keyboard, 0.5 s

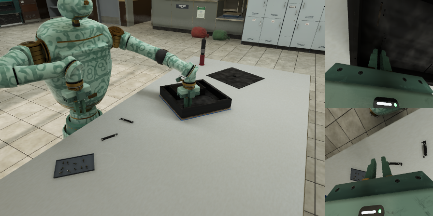R -367 520 867, 0 100 0, 68 0 73, 16. L 137 609 1068, 0 100 0, 92 0 38, 10. Base. Camera 1407, 0 50 87, 100 0 0

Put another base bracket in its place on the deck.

L> d2 r58
